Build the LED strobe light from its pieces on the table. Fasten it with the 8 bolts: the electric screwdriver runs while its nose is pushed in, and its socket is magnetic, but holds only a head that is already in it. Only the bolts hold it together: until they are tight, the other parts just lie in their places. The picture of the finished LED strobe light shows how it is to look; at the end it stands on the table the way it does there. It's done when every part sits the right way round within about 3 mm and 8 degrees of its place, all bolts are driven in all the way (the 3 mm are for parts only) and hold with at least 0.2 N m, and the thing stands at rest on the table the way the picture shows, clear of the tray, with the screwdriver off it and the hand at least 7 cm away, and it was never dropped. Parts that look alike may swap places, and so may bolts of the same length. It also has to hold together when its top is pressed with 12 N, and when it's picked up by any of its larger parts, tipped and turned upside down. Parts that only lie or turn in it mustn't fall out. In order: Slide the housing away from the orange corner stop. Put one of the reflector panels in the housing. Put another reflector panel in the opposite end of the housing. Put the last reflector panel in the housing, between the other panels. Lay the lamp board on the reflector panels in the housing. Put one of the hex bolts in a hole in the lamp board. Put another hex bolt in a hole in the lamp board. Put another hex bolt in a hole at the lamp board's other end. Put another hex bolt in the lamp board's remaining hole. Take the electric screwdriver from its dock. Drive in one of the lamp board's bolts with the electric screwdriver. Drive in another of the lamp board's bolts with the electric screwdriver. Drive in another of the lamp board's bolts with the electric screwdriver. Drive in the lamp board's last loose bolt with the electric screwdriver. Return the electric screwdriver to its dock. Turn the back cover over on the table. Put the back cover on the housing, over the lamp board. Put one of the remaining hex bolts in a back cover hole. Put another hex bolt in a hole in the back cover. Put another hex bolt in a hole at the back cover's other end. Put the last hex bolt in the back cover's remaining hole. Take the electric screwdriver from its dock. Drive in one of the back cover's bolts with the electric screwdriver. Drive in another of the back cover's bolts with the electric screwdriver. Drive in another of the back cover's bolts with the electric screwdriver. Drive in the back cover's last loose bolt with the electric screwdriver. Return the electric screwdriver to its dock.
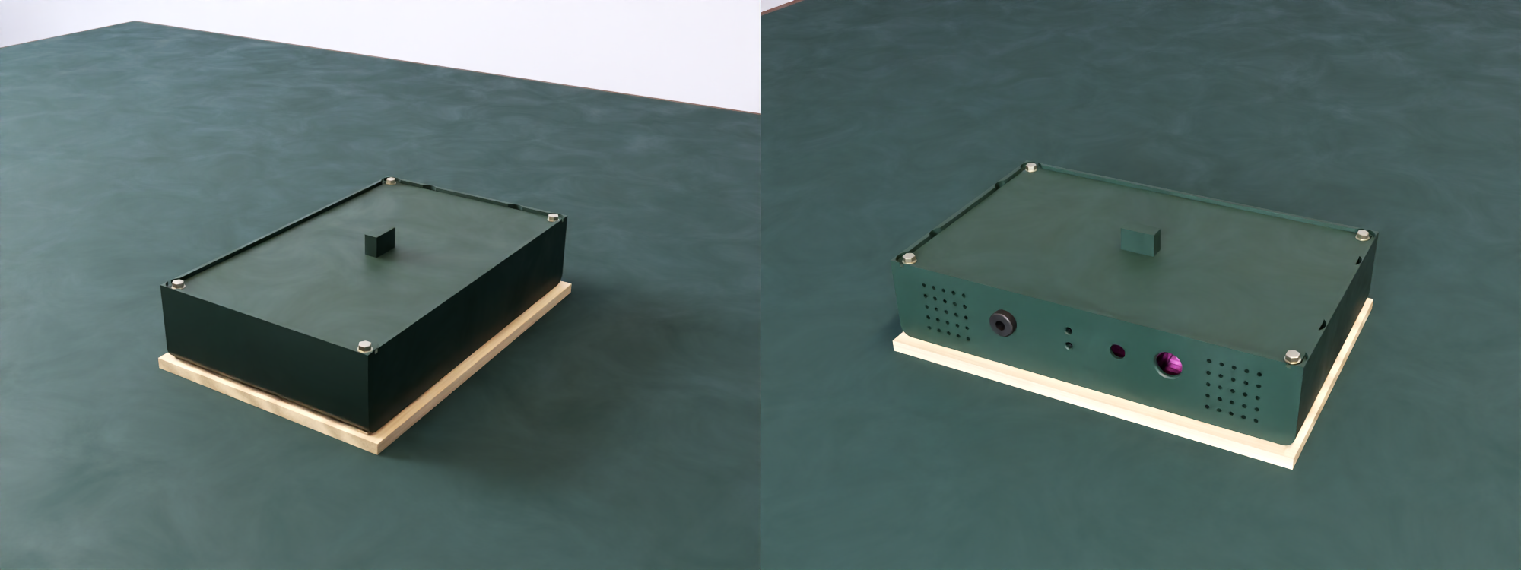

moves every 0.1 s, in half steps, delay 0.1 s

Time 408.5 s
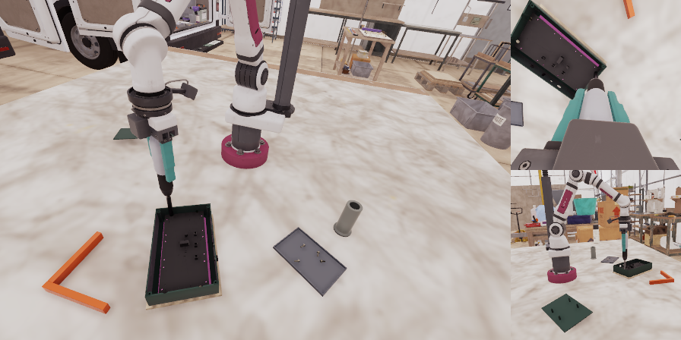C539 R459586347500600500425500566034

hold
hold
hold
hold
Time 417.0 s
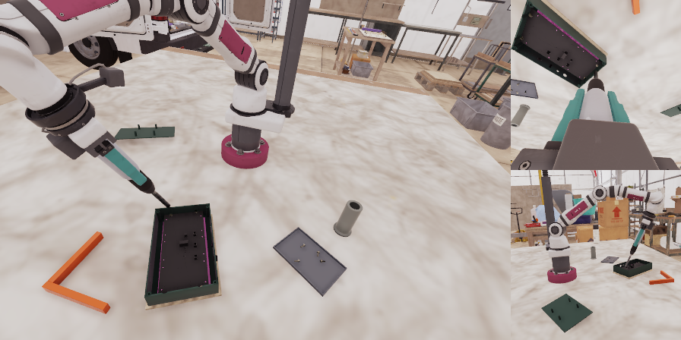C539 R451578336525592531423500563034

R552480505493452505500
R562480508491442504500
R565482510489436502500
R562486514487434501500
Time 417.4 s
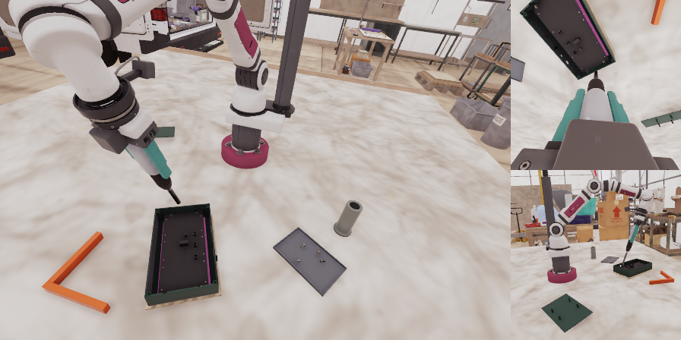C539 R462575337511594531405500532034

R558490515488436499500
R548494515490444500500
R537496510492452498500
R523498505494466499500
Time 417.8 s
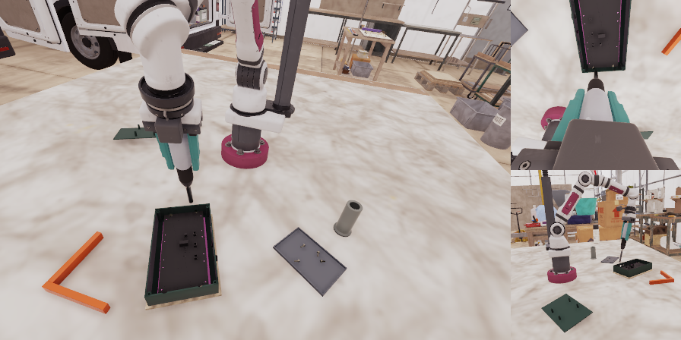C539 R474574340497597524401500485034

R512498503496480499500
hold
R500496500
hold
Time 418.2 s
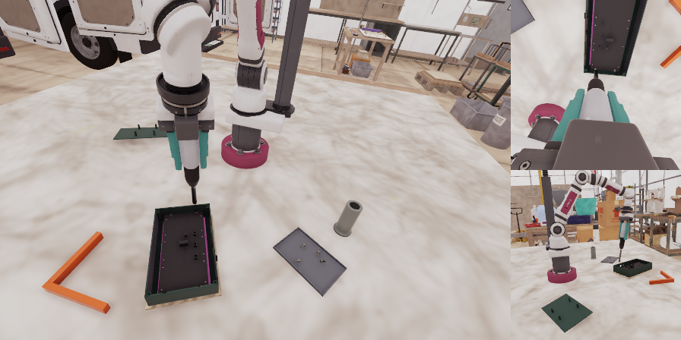C539 R475574341495597522403500476034

R500498500
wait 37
R503500505498498500500
R507506516495498503500
R512512527490498506500
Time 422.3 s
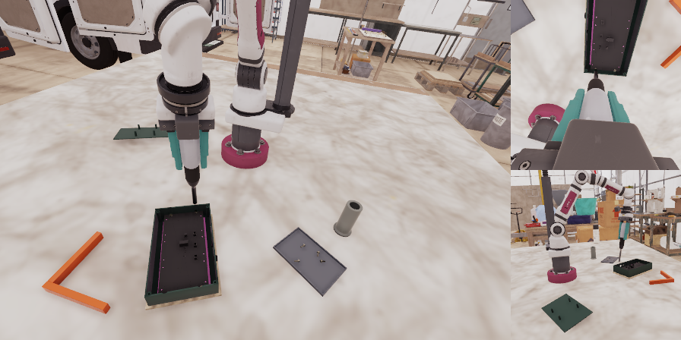C539 R476574342495598521403500476034

R517516534486498509500
R519522533483498511500
R515528526483500511500
R508528518488500508500
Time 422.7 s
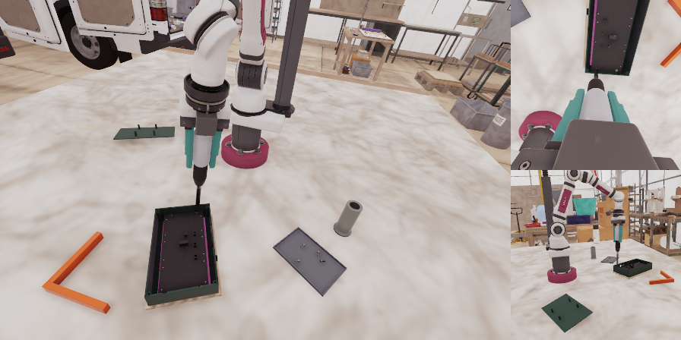C539 R479579348487599510404490475034

R500524510493500503500
R497518505
R497510503
R500506502
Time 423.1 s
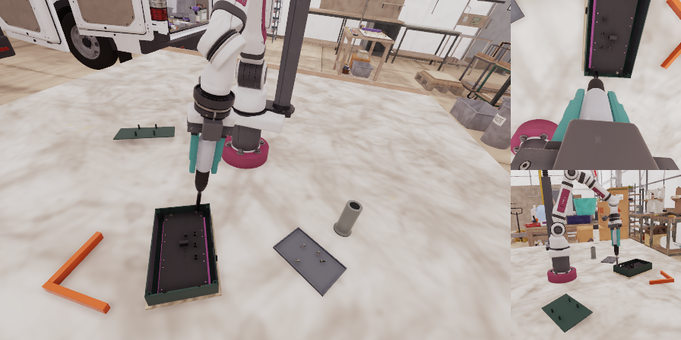C539 R479584350485599504404486476034

R500504502
R500504502
R497504503500500498500
R497504503498500498500
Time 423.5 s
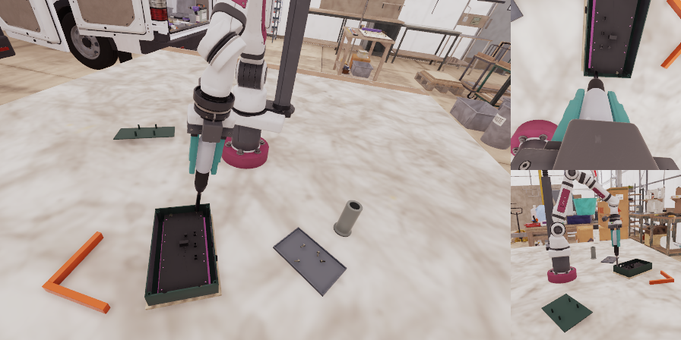C539 R479584350485599504404486476034

R495504503498500500500
R497502503498500500500
R495502503498500500500
R494502501498500498500
